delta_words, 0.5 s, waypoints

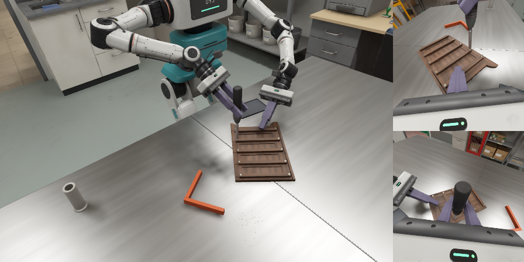R 114 540 746, 64 64 -43, -56 0 -83, 31. L 209 667 807, -49 57 -66, -80 0 60, 0. Base. Camera 703, -5 64 77, 100 8 0

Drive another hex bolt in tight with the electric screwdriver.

R left 1 down 9 tipaway 1 close 31 L right 1 down 13 away 3 tipaway 1 tipright 1 B500500500
